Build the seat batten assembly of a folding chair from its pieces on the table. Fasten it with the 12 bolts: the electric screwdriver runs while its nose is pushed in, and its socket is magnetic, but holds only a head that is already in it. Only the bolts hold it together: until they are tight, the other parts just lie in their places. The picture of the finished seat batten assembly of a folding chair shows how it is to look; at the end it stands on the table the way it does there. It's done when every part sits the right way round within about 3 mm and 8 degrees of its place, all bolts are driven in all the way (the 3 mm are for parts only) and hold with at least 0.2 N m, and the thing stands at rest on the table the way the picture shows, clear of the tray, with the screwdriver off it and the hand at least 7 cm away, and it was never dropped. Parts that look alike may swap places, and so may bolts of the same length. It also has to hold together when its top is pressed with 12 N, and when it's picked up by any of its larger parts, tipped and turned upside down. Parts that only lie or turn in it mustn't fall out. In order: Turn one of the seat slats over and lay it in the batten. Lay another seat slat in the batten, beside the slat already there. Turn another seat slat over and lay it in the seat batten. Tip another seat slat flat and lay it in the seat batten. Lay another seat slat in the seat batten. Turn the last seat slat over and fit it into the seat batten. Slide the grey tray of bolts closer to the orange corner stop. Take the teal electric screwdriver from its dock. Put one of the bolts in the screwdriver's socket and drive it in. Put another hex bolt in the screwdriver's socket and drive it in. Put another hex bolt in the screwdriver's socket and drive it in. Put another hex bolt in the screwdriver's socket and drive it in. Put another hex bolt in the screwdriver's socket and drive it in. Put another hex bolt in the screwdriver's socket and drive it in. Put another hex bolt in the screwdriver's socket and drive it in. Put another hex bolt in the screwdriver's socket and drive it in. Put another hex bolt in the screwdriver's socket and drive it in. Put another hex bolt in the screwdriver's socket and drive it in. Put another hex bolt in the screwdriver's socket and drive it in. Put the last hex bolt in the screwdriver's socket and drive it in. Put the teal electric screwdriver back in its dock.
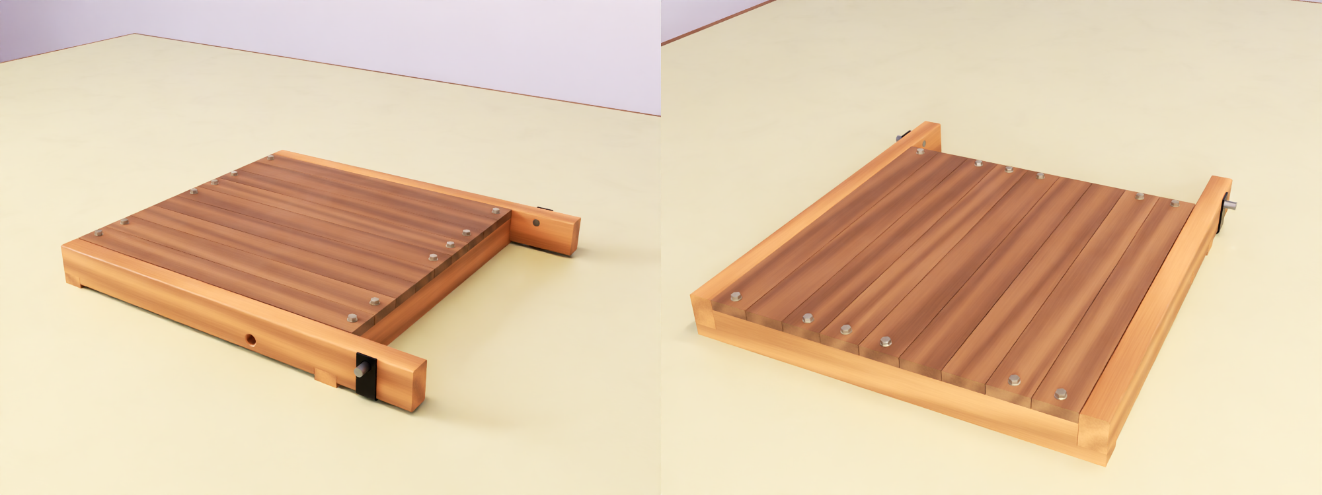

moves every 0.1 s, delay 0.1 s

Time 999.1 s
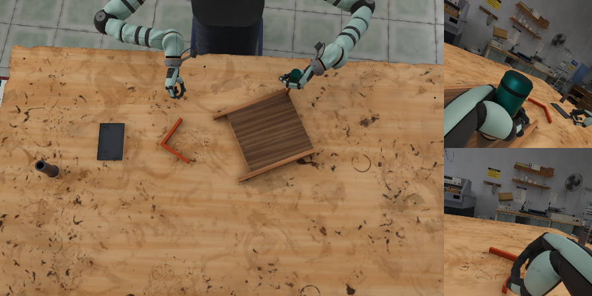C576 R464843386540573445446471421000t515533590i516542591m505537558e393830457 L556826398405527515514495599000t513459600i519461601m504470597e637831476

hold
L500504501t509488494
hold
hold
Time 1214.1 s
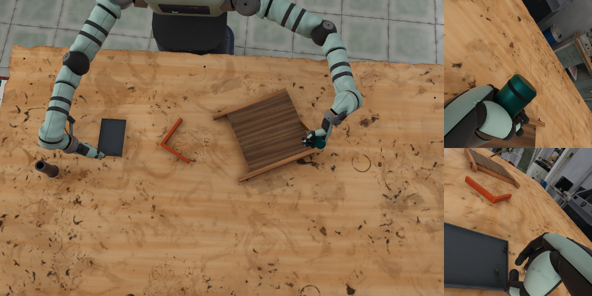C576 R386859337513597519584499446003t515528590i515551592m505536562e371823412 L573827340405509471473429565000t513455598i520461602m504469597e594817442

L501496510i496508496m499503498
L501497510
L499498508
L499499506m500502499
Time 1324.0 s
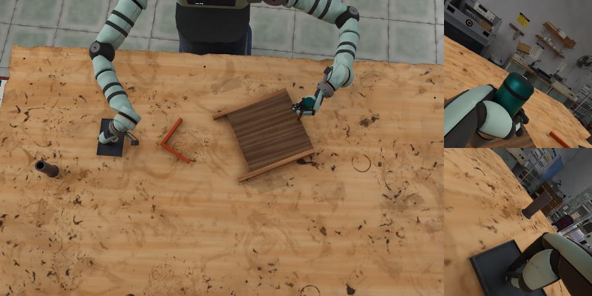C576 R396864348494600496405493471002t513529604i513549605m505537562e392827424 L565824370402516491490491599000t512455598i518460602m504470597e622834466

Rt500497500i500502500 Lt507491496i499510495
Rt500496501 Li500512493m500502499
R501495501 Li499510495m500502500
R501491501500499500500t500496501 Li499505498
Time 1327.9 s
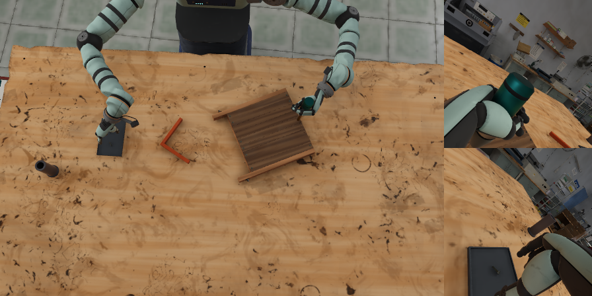C576 R396854351495600494421493440053t513495605i513585605m505537563e381824432 L565824370402516491490491599000t513455599i519460602m504469598e622834466

hold
hold
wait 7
R500498501500499500500t500503501i499492501
R500498501500497500500t500508501i499485493
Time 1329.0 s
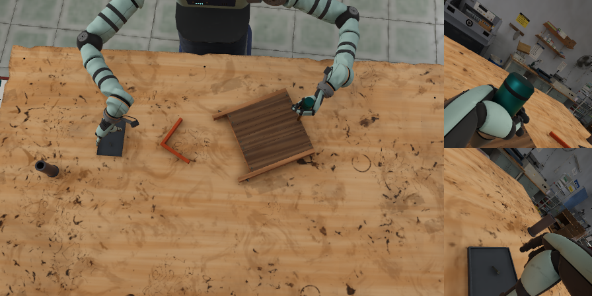C576 R396854351495600494421493439059t512490603i513587604m505537563e381824432 L565824370402516491490491599000t513455599i519460602m504469598e622834466

R499499502500495499500t500511497i500483488
R498500502501491498500t500512491i500488488
R498500502501487498500t500511487i501490493e492498508
R498499503500485498500t500510489i501490498
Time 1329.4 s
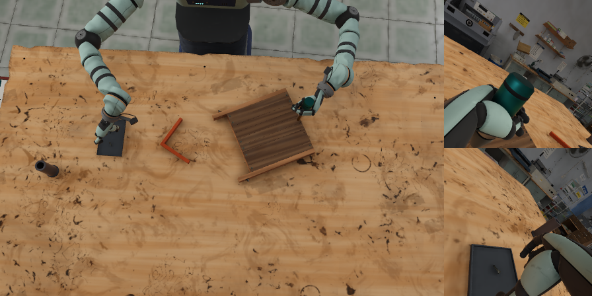C576 R396855352498600495430495429034t513505597i513567592m505537563e378823435 L565824370402516491490491599000t513455599i519460602m504469598e622834466

R498499503500483497500t501511494i502489500
R498501503501482497500t501510497i501488500
R498501503501482497500t501511499i500495500
R498500503501482497500t501509500i500495500
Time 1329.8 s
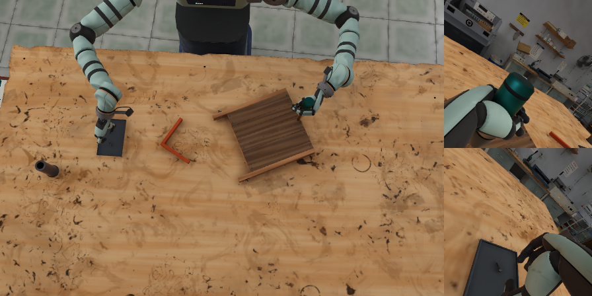C576 R395856352503600496451498413015t514518590i515554592m505537563e373823441 L565824370402516491490491599000t513455599i519460602m504469598e622834466

R498500503500482498500i500496500
R498501503500481497500t501507500
R498500503501481497500t500498499i501497499m500500499
R498500502501482497500t500498499i501497499m500500498
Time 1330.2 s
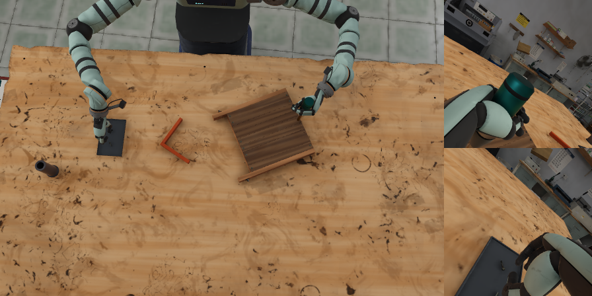C576 R394856353508600498478500402005t514525591i515550592m505537562e370824445 L565824370402516491490491599000t513455599i519460602m504469598e622834466

R498500502501482498500i500498499m500500497
R498501503501482498500m500500497
R499500502501482497500
R499501503501482497500
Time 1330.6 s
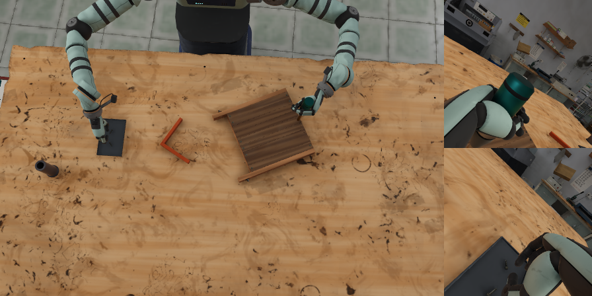C576 R393857354512599502506502400007t514523590i515548591m505537559e370825446 L565824370402516491490491599000t513455599i519460602m504469598e622834466

R498501503500482497500t500501500m500500499
R498500503500482498500
R499500502501482498500
R499500502501482498500 Lm499504497
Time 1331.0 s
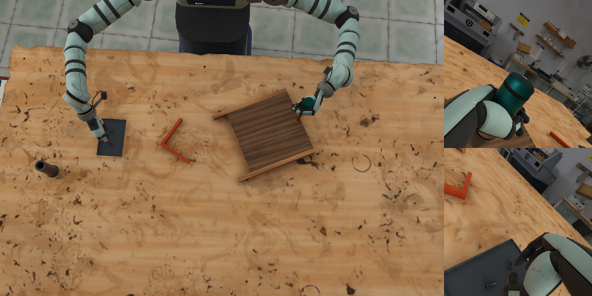C576 R393858354514599507533501406006t514524590i515548591m506537558e371827444 L565824370402516491490491599000t513455599i519460602m504469598e622834466

R498501503501482498500
R499501503501482497500
R499499503501482497500 Li498507497m500503498
R499500503501482498500 Lt504491496
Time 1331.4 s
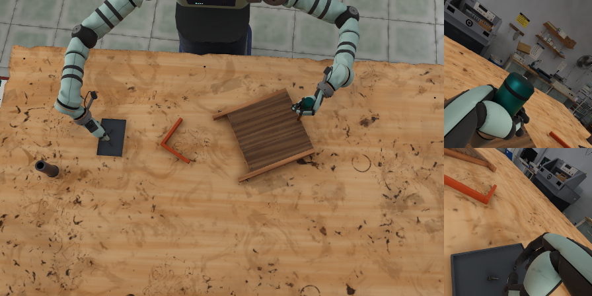C576 R392859355516598512558500419006t514524590i515548591m506537558e375828439 L565824370402516491490491599000t513455599i520460602m504470597e622834466

R499500502501483498500 Li498506497
R499500502500485499500 Li497505498
R500500502500488499500
R500499502501492499500 Li497506497
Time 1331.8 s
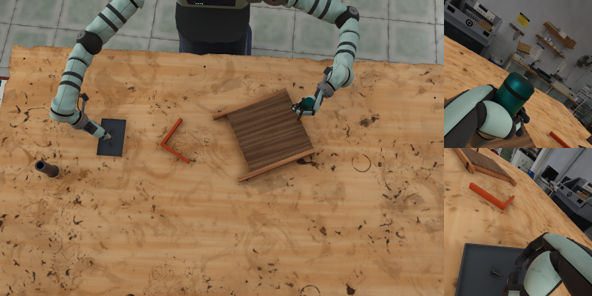C576 R392859356516598516576499435006t514524590i515548591m506537558e381827433 L565824370402516491490491599000t513455598i519460602m504470597e622834466

R500499502501496500500 Lt504492496i498508496m500503499
Li498509496
hold
hold
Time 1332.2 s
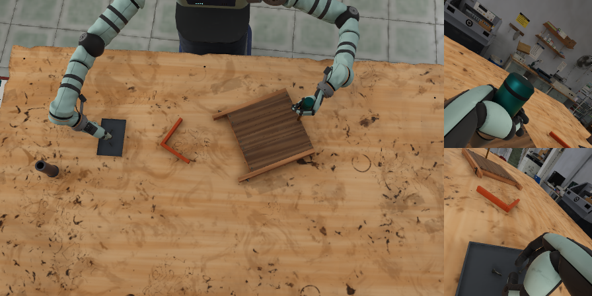C576 R392859356515597517578499437006t514524590i515548591m506537558e382826432 L565824370402516491490491599000t511455598i517460602m504470597e622834466

Li499509495
Lt507490496
Li499507497
Lt503491496i497502500
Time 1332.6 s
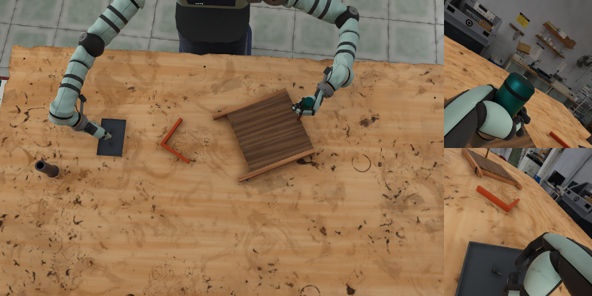C576 R392859356515597517578499437006t514524590i515548591m506537558e382826432 L565824370402516491490491599000t514455599i521462601m504470598e622834466

Li497502499
Li497506497
Li498508496
hold
hold
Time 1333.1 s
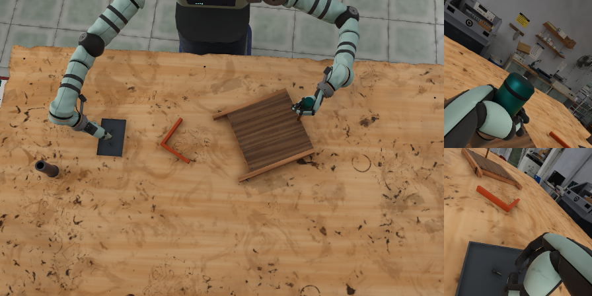C576 R392859356515597517578499437006t514524590i515548591m506537558e382826432 L565824370402516491490491599000t513455598i520460602m504470598e622834466

Li497506497
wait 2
Lt505491496i498508496
hold
Li499509496
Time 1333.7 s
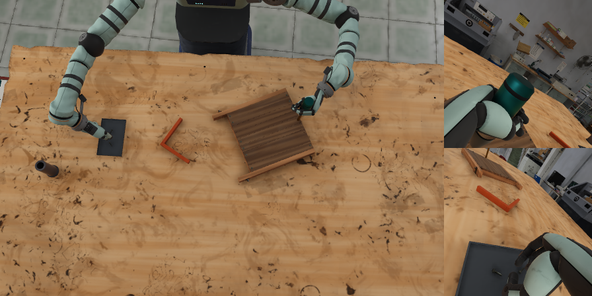C576 R392859356515597517578499437006t514524590i515548591m506537558e382826432 L565824370402516491490491599000t512455599i518460602m504470598e622834466

hold
Li498508496
Li497506497
Li498507496
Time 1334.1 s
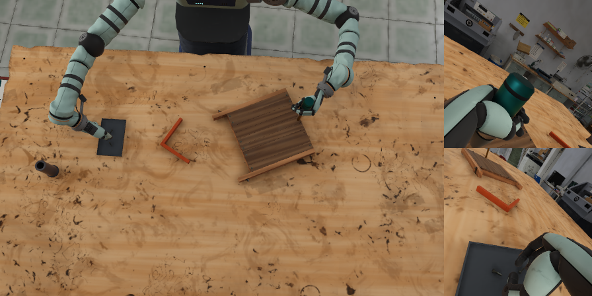C576 R392859356515597517578499437006t514524590i515548591m506537558e382826432 L565824370402516491490491599000t511455599i517460602m504470598e622834466

Li499509495
Li498508496
Li498505498m499503498
Li498506497
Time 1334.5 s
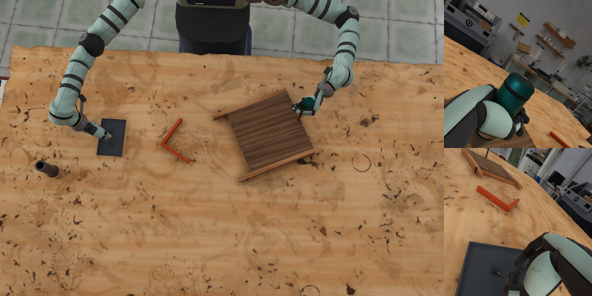C576 R392859356515597517578499437006t514524590i515548591m506537558e382826432 L565824370402516491490491599000t512455599i518460602m504470598e622834466

Li499509496
Li498507497
Li497506497m500503497
Li497506497
Li498508496m500503498
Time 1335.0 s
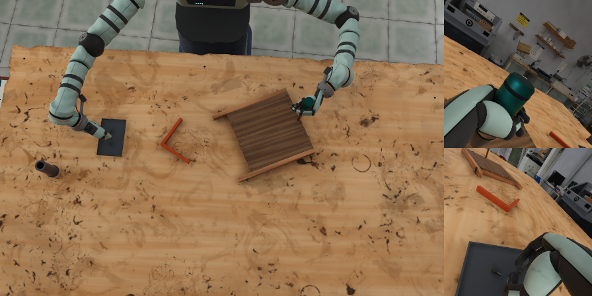C576 R392859356515597517578499437006t514524590i515548591m506537558e382826432 L565824370402516491490491599000t512455599i518460602m504470597e622834466

hold
hold
Lt503491496i497504498
hold
